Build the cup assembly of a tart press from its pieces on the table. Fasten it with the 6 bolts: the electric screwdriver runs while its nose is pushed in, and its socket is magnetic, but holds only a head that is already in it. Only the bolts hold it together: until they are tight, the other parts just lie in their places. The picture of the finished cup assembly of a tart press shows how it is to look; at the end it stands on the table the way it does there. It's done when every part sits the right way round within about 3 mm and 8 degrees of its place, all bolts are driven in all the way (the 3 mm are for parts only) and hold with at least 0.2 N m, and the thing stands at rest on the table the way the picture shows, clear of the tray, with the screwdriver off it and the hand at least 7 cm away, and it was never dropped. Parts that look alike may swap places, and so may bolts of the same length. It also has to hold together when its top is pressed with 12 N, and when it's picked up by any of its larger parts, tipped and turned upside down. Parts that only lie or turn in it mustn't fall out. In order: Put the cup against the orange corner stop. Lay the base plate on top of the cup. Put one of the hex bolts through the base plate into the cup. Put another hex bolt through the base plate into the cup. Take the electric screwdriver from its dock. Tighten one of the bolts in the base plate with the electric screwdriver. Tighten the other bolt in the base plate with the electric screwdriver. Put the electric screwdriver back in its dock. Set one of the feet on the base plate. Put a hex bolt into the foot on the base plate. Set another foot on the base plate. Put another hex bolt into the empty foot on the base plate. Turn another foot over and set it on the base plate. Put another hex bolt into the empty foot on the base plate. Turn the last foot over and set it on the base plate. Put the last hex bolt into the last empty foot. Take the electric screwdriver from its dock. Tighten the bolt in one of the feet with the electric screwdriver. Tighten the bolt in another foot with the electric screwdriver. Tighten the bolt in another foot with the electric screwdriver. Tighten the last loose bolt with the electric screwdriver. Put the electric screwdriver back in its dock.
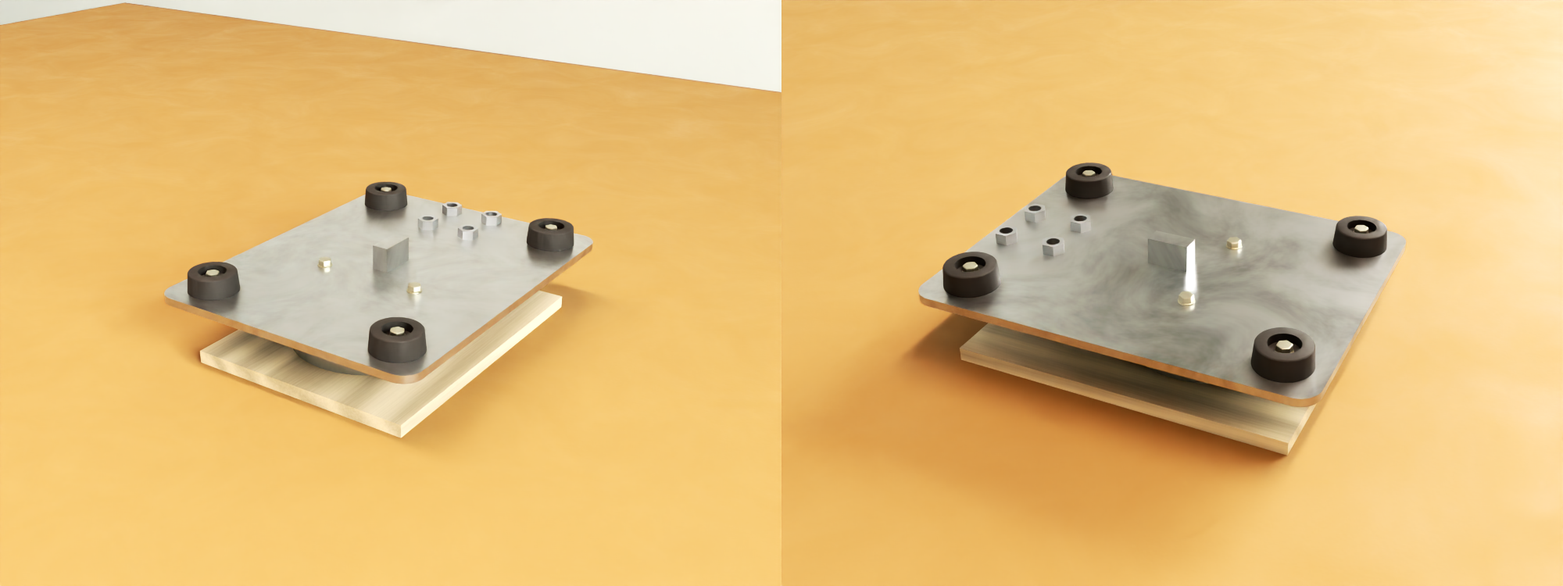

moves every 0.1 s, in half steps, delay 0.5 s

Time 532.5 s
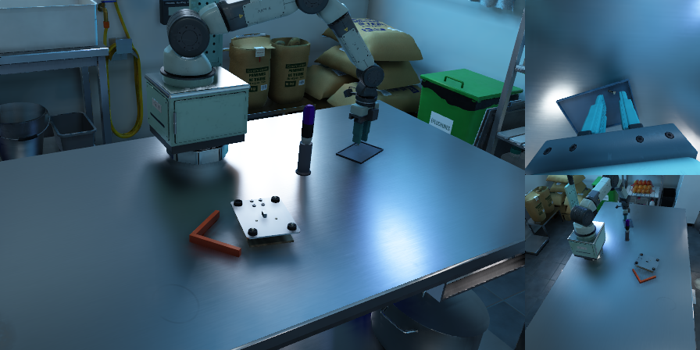C528 R593684668500600499573500568026e538566657

hold
hold
hold
hold
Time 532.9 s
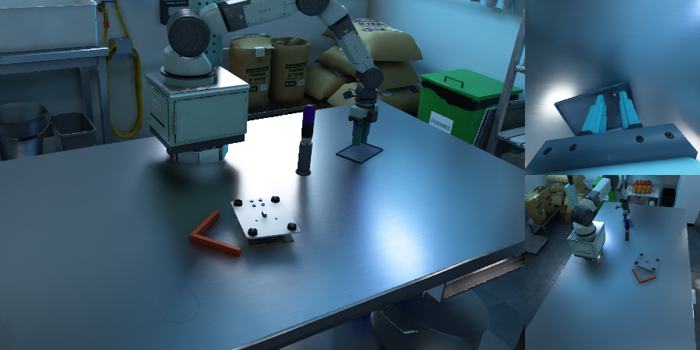C528 R592685668500600500573500568026e538567658

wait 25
R500502500500500500496
R500502500500492500500
R500502500500482500500
R502502500500476500500
R502504500500476500500
R500506500500486500500
R498506498
R498506500
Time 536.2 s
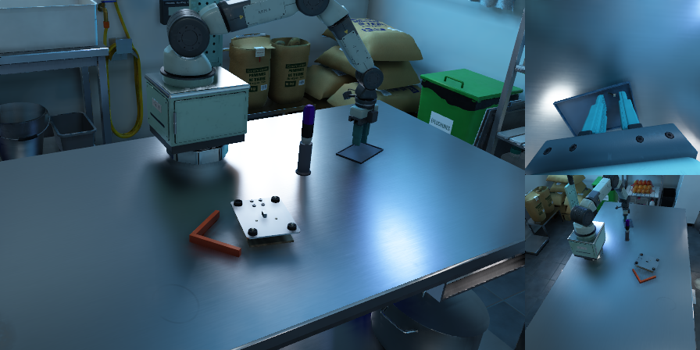C528 R593686668500600499571500571022e538567657

R500506500
R500506500
R500506500
R500504500
